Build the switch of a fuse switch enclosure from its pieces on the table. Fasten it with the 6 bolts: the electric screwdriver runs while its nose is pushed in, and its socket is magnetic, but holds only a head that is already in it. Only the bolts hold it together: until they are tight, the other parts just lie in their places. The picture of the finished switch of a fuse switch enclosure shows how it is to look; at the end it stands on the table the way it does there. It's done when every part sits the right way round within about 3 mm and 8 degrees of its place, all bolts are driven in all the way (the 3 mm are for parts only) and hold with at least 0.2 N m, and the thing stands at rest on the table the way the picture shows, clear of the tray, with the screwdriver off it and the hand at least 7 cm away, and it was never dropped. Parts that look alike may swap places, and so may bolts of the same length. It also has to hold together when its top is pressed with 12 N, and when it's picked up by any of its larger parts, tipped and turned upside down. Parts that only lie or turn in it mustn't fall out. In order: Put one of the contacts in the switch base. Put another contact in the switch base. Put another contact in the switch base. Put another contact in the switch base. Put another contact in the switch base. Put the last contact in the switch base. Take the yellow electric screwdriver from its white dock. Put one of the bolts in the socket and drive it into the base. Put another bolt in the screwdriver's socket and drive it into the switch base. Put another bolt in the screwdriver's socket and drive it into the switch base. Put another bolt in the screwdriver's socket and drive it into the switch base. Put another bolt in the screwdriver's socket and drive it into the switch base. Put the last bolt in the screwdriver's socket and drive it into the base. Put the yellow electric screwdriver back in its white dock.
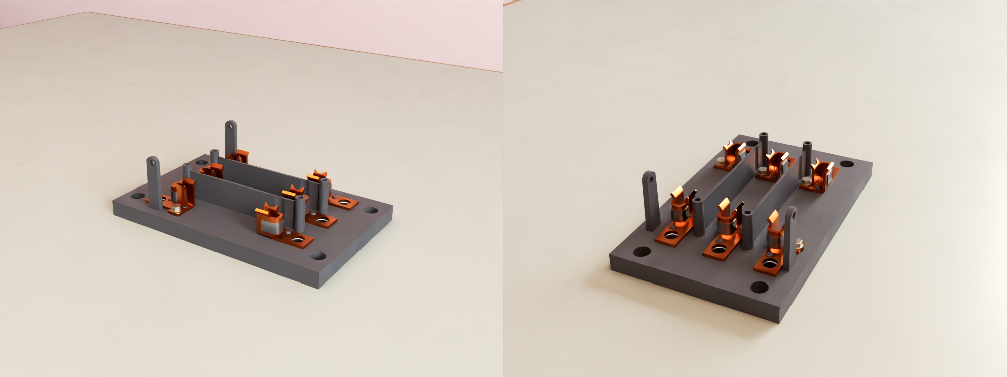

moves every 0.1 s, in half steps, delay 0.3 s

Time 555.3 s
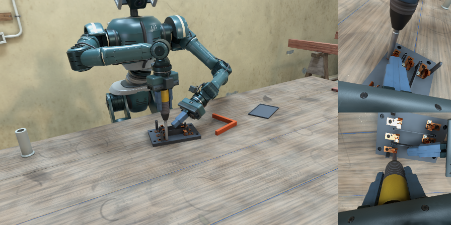C523 R489595479499600499582501558034e414546492 L495617488426546450444499583000e560591584

R501500498
R503492499
R503482499
R503466499
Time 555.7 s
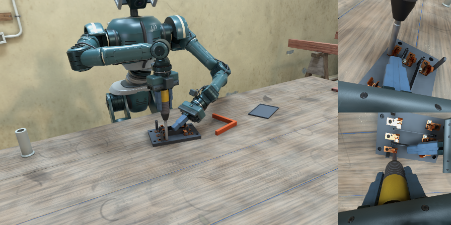C523 R489594479499600499582501558034e414546492 L495621488426545450444499583000e559593585

R502438501499500497500
R490426501498502499500 L502498501
R470426499500508500500 L503482502
R445436499502516501500 L513464510
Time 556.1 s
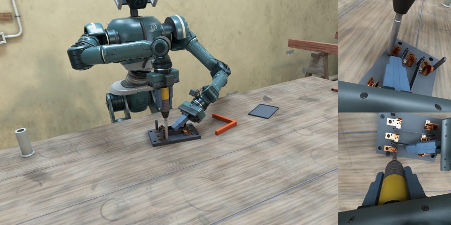C523 R489591479499600500582501558034e415544492 L495621488426545451444499583000e559593585

R418458495500524500500e423478498 L533460523
R400478494500530500500e401476504 L552458534500500500540
R393486495502532501500 L556448539500500500540
R392486496502532501500 L555434538500500500540
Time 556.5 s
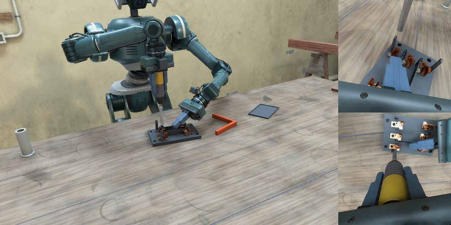C523 R483576479500600499585501553034e410537492 L497617489426546450444499583000e561591586

R393486495500532500500 L550426533500502500540
R395486496500532500500 L543432529500502500540
R400484494502530501500 L531448522500500500540
R398482493502530501500e418496536 L521466516500500500540
